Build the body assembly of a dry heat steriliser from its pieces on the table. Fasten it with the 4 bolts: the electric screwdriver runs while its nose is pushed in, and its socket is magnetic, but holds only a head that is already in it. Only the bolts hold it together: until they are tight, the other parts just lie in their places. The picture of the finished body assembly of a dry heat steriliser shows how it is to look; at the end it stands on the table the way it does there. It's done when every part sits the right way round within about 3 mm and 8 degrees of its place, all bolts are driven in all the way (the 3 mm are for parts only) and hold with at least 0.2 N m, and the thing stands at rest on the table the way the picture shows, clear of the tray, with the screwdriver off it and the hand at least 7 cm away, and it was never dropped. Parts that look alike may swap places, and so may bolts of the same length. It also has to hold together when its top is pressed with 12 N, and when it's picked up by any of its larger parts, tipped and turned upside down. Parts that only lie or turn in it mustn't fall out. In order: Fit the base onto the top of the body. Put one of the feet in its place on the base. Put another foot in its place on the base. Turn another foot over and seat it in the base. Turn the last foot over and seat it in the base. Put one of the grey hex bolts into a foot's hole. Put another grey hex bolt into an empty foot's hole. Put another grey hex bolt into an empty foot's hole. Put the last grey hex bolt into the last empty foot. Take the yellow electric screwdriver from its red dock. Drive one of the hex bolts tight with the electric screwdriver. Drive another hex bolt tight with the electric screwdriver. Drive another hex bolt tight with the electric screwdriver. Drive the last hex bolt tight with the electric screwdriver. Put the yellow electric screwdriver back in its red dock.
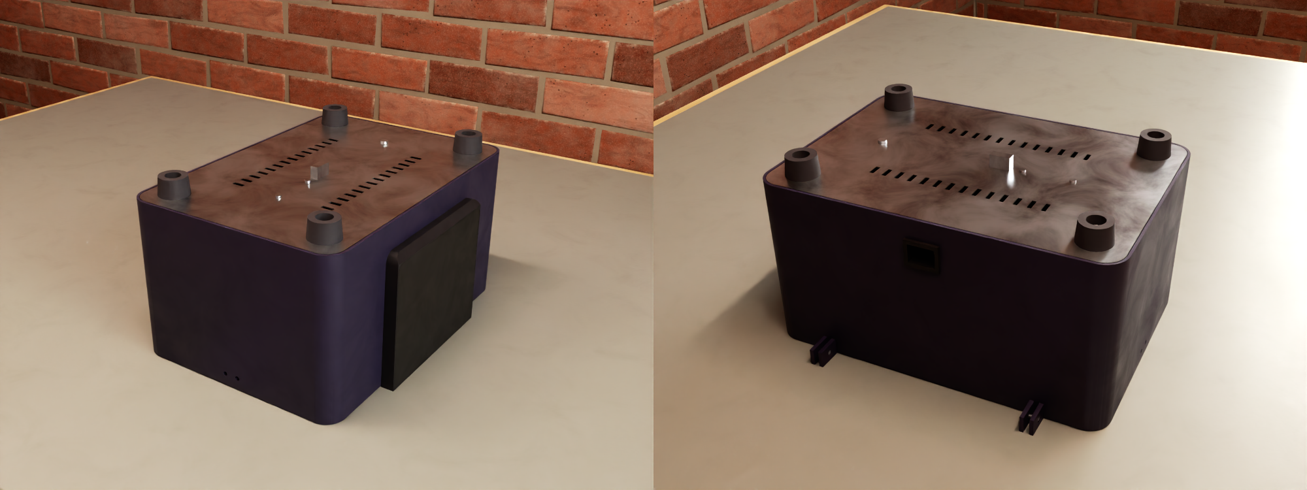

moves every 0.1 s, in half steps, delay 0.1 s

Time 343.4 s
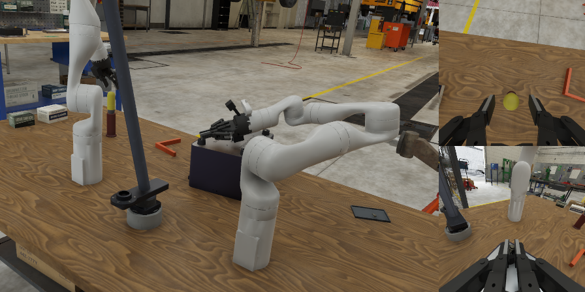C520 R498605567406531486482489598008e625568521 L394596673523587545590499456057e400479580

R497500497
R497502497
R497502497
hold
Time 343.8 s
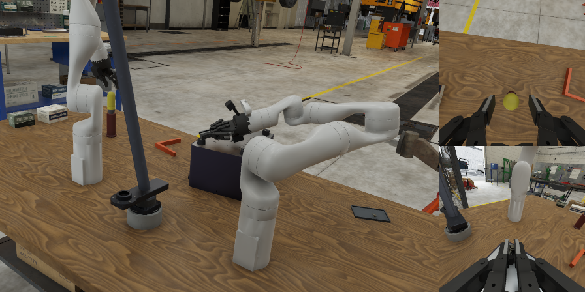C520 R498605567406531486482489598008e625568520 L394596673523587545590499456057e400479580

R497502497
hold
hold
R497502497500500500500
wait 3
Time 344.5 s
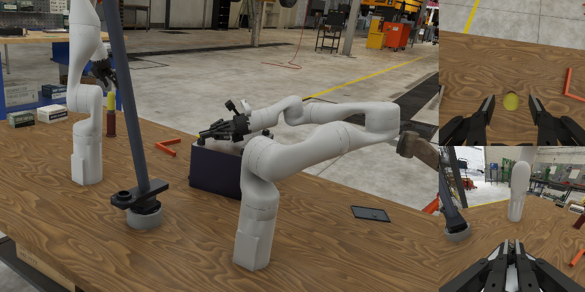C520 R497605567406531487483489598008e625568520 L394596673523587545590499456057e400479580

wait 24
R497502497
hold
hold
hold
hold
hold
hold
hold
hold
hold
hold
hold
hold
hold
hold
hold
hold
hold
hold
R497500497
hold
hold
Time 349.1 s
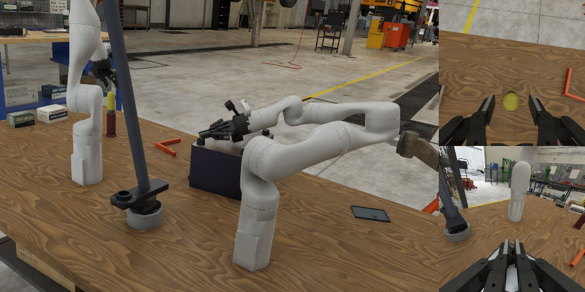C520 R497605567406532487482489598008e625568520 L394596673523587545590499456057e400479580

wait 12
R499500499
hold
hold
hold
hold
hold
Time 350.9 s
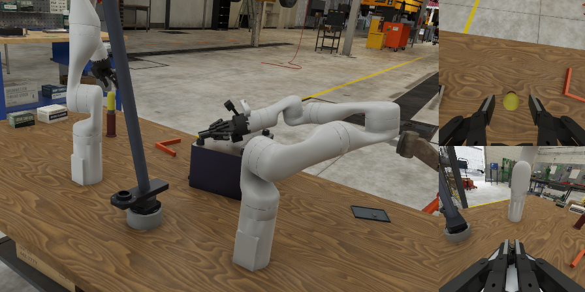C520 R497605566406532487482489598008e625567520 L394596673523587545590499456057e400479580

hold
hold
hold
hold
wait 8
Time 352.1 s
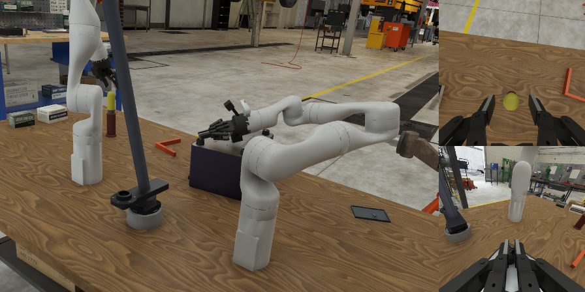C520 R497605566406531487482489598008e625568520 L394596673523587545590499456057e400479580

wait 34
R501500501
hold
R501500501
hold
hold
hold
